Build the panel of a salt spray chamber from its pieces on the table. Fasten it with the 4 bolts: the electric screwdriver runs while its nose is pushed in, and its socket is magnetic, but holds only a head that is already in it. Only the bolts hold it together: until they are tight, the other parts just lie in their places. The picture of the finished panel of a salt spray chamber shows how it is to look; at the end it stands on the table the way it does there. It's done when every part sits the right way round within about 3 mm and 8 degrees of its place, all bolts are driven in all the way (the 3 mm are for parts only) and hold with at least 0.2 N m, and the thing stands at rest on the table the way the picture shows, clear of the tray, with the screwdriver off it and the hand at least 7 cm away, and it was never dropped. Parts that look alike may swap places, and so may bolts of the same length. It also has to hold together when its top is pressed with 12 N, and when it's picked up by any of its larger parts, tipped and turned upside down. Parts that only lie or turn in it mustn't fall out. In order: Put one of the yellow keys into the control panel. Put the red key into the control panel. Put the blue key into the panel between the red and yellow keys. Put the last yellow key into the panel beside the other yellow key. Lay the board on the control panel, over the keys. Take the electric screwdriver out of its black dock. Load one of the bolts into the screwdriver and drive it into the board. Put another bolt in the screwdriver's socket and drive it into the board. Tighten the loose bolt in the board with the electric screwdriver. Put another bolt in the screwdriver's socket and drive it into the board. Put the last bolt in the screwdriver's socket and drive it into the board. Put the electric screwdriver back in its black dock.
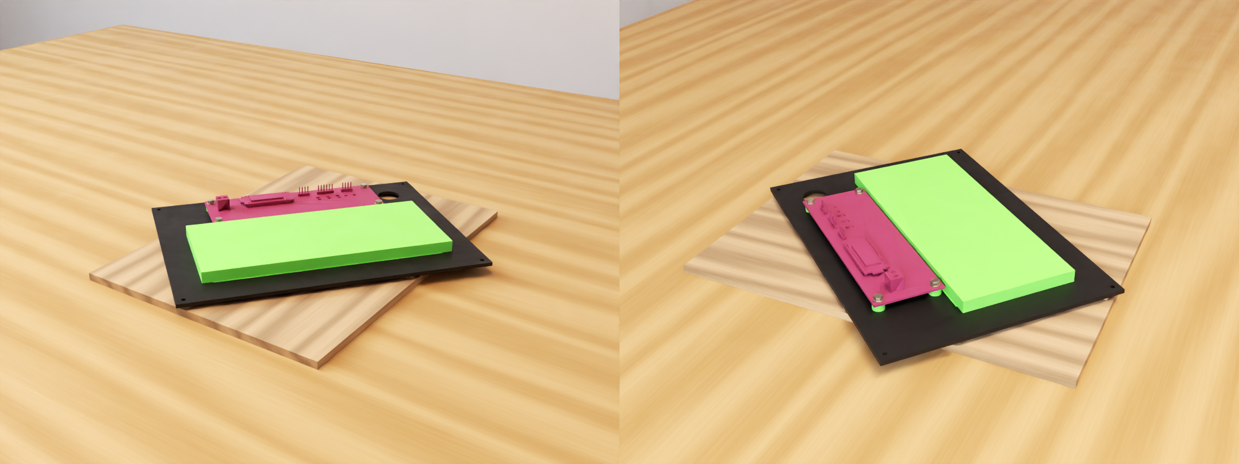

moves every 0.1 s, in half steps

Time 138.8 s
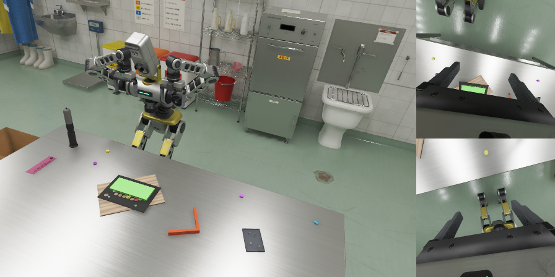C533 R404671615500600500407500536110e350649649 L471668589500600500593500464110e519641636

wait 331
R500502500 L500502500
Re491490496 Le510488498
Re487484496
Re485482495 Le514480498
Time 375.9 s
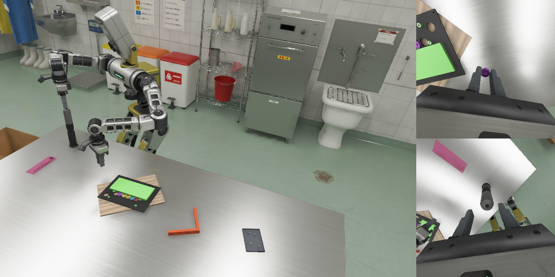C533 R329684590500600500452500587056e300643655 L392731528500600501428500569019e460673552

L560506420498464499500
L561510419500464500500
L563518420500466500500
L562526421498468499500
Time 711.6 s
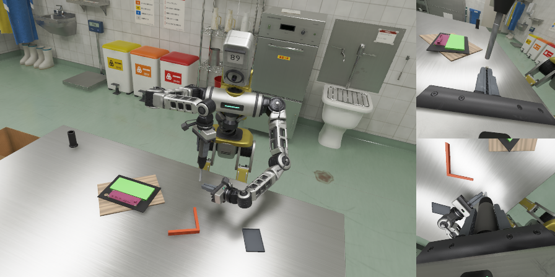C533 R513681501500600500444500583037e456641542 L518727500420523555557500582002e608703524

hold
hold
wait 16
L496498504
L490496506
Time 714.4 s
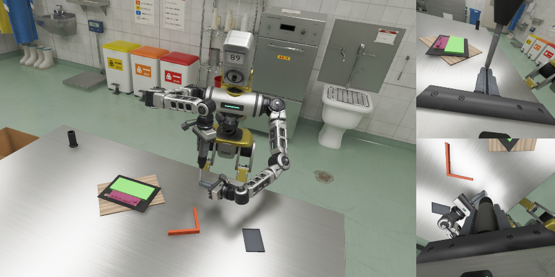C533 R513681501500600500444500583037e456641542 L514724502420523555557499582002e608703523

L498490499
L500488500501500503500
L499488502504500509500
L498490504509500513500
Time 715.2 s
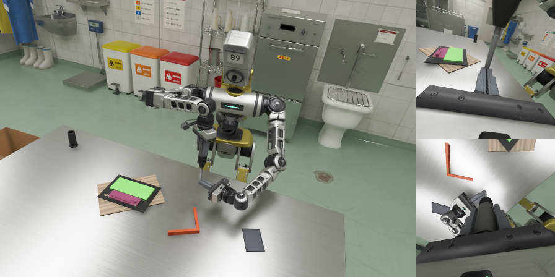C533 R513681501500600500444500583037e456640542 L514722502418505557557500582001e604706526

L499496502507498513500
hold
hold
hold
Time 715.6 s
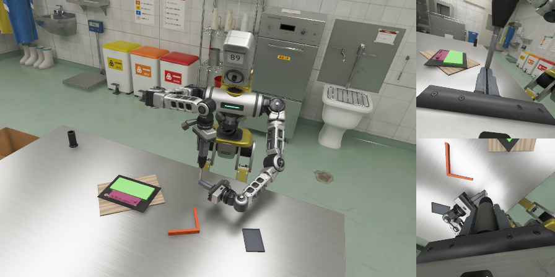C533 R513681501500600501444500583037e456640542 L514722502417501556556500583001e603707527

L500500500
L497504501
L497506501
L500506500
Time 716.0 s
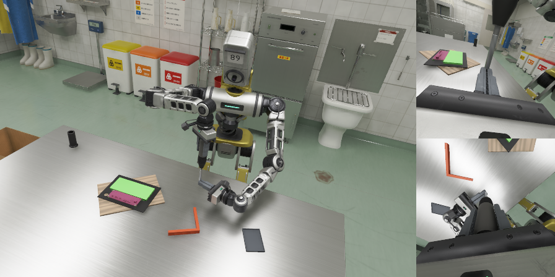C533 R513681501500600500444499583037e456640542 L513723502417500556556500583002e602707527

hold
hold
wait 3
L500502500500500500514
L500502500500500500508
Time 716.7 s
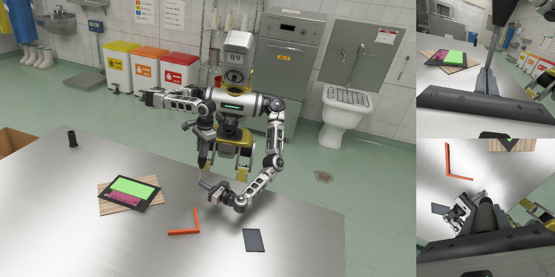C533 R513682501500600500444500583037e456641542 L514724502417500556556500583003e602707527

hold
hold
hold
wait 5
L499500502500500500503
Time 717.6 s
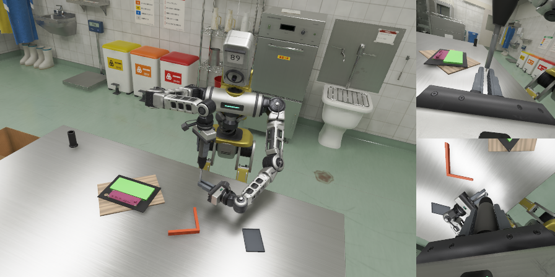C533 R513682501500600500444500583037e456641542 L513724502417500556556500583009e602707527

R499492502
R499484502 L502500501
R499480502
R498482504
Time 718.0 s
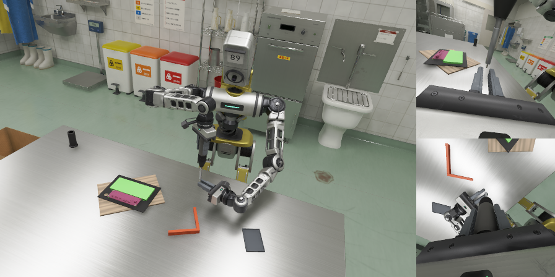C533 R513679501500600500444500583037e456640543 L514724502417500556556500583012e602707527

R495486506
R489490508e489490508
hold
R496496503
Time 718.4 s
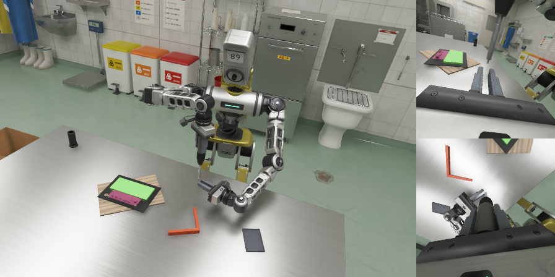C533 R512678502500600500444500583037e455638544 L514724502417500556556500583012e602706527

hold
hold
hold
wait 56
R498492504 L504500497
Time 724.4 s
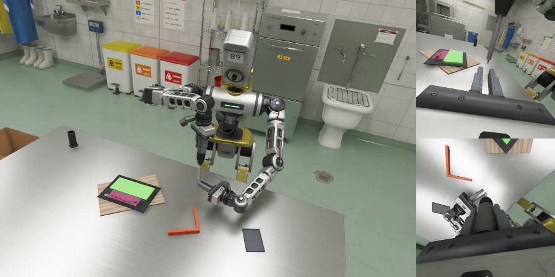C533 R512678503500600500444500583037e455638544 L514724502417500556556500583012e602707527

R495484506 L510498494
R479480507 L523498489497500496500
R457482505 L539500484494500490500
R432490497e462492535 L555504488485500477500
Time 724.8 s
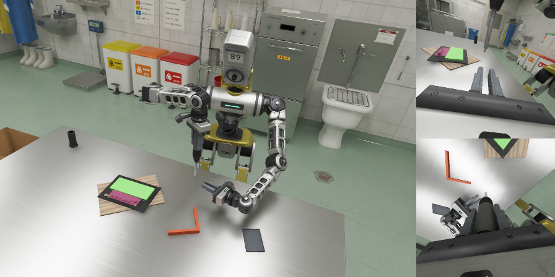C533 R505675504500600500444500583037e452638546 L520724499417506556556500583012e605705526

R413498486e460490540 L571506497476500463500
R402506478 L575506506469500455500
R397516477 L572506509468502453500
R397524477 L564508510468502453500
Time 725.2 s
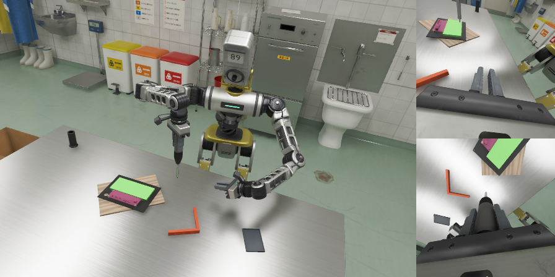C533 R484677499500600500444500583037e443639554 L535725501426545551556500583012e625699524

R399524474 L563506512468500453500
R402530473 L563504514468500453500
R408540474 L563502514470500453500
R412548474e485520513 L563502514470500453500
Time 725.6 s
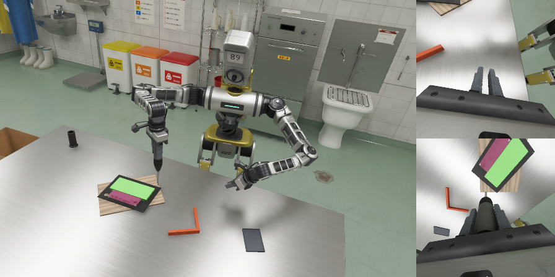C533 R464685494500600500444500583037e437644559 L548726503447577535556500583012e637689523

R417552474 L563502514468502453500
R426554478 L565500513468502453500
R439558483 L570496513468500453500
R459548488 L572494512470500453500
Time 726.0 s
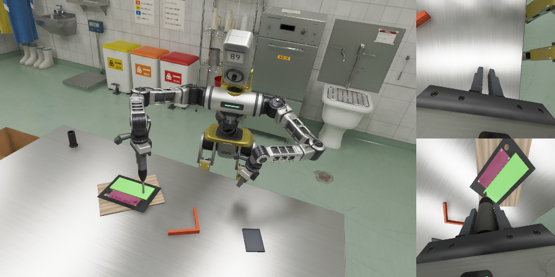C533 R449698489500600500444500583037e435649560 L563726506478597514556501583012e642679523

R477532493 L573494514472500457500
R488514496 L563496514479500467500
R496504498 L542498510487500478500
L522500505495500488500
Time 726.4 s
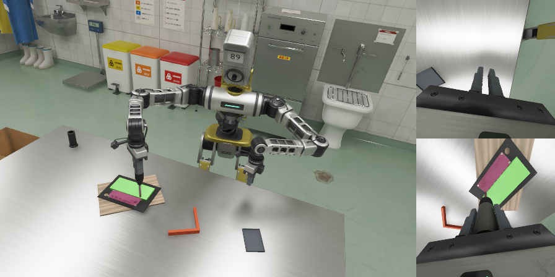C533 R446701489500600500444500583037e435651560 L574725508499600500556500583012e645674523

L508500502
hold
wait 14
R500498500
R500500500
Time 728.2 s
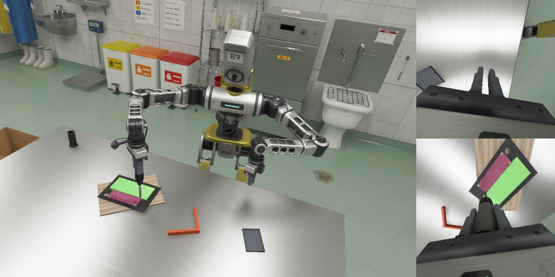C533 R446701489500600500444500583037e435651560 L575725508500600500556500583012e645674523

R500502500
R500502500
R500502500
hold
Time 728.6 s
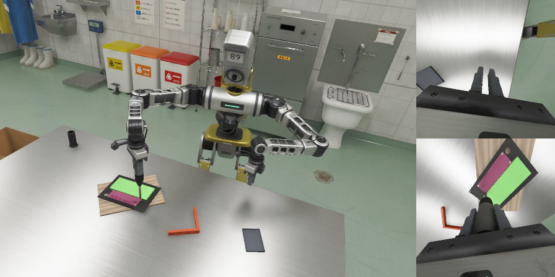C533 R446703488500600500444500583037e435652559 L575725508500600500556500583012e645674523

R500500500
R500500500
R500502500
R500504500
R500506500
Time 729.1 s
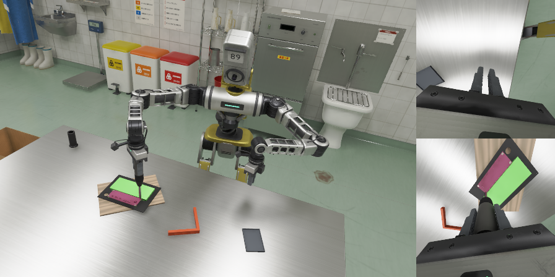C533 R446703488500600500444500583037e435652559 L575725508500600500556500583012e645674523

R500498500
R500496500
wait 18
R500494500
R501492498
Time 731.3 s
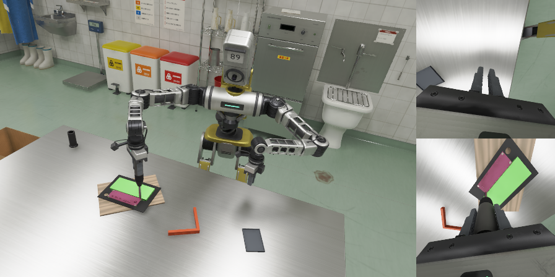C533 R446703488500600500444500583037e435652559 L575725508500600500556500583012e645674523

R501494498
R500498500
R500502500
R499502502
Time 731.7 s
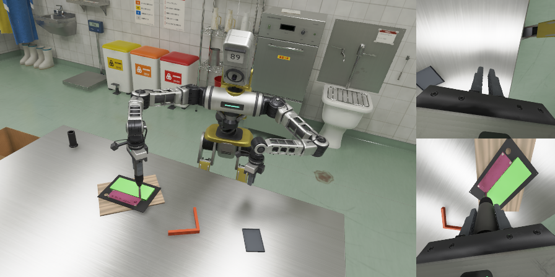C533 R446703488500600500444500583037e436652559 L575725508500600500556500583012e645674523

R499502502
R499504502
R500506500
R500498500
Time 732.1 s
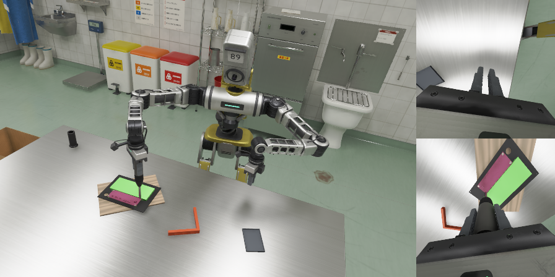C533 R446703488500600500444500583037e435652559 L575725508500600500556500583012e645674523

R500496500
hold
hold
hold
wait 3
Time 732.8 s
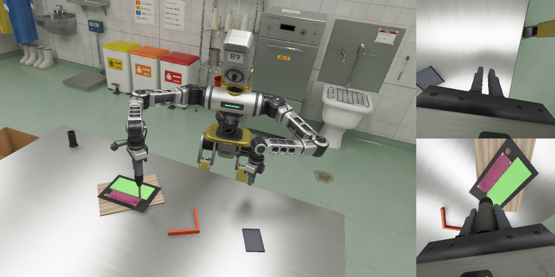C533 R446703488500600500444500583037e435652559 L575725508500600500556500583012e645674523

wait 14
R499494502
R499492502
hold
R500498500
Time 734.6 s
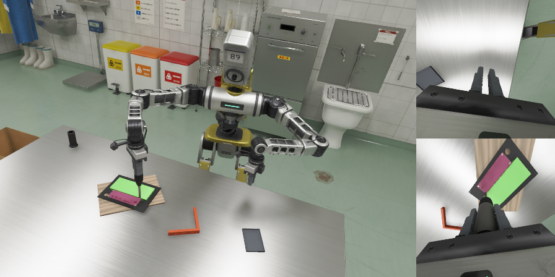C533 R446703488500600500444500583037e435652559 L575725508500600500556500583012e645674523

R500502500
R500504500
R501502503
R499502502
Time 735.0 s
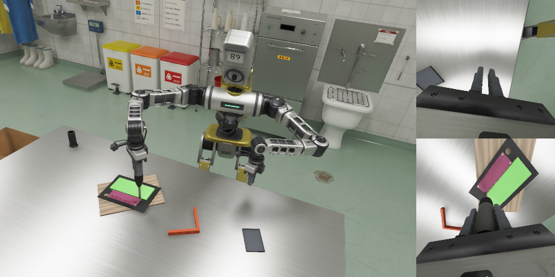C533 R446704488500600500444500583037e435652560 L575725508500600500556500583012e645674523

R499502502
R501504503
R502504501
R500496500
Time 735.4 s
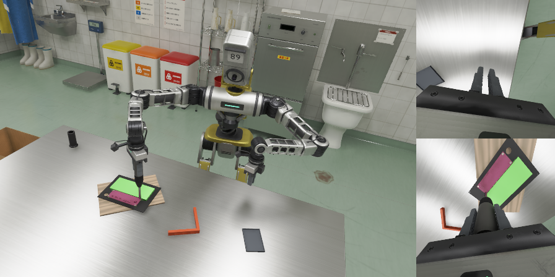C533 R446704488500600500444500583037e435653560 L575725508500600500556500583012e645674523

hold
hold
hold
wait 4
R500498500
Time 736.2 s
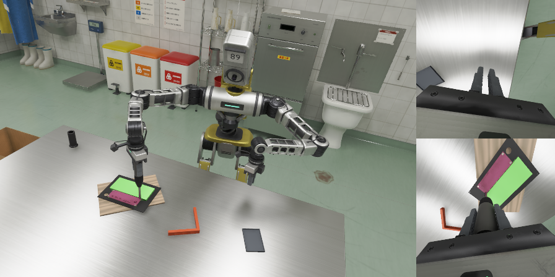C533 R446704488500600500444500583037e435653560 L575725508500600500556500583012e645674523

R500500500
hold
R502504501
hold
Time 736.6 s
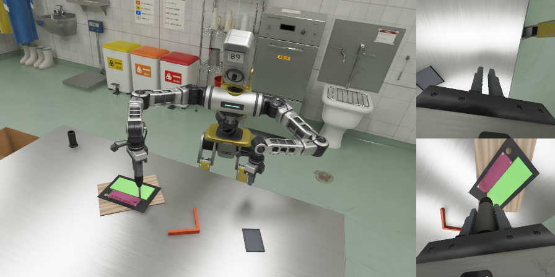C533 R446704488500600500444500583037e435653559 L575725508500600500556500583012e645674523

R499506502
R499506502
R499506502
hold
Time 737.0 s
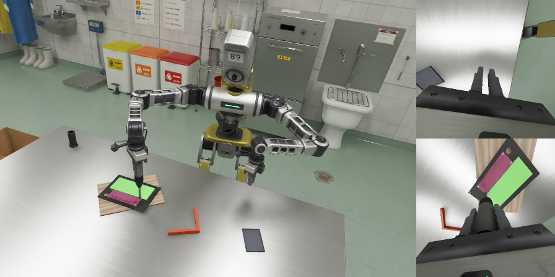C533 R446705488500600500444500583037e435653560 L575725508500600500556500583012e645674523

R500508500
hold
R500510500
hold
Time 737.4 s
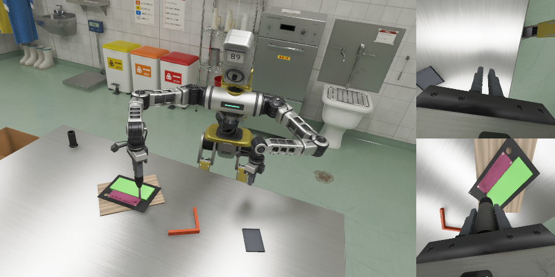C533 R446705488500600500444500583037e435653560 L575725508500600500556500583012e645674523

R499510502
R499512502
hold
hold
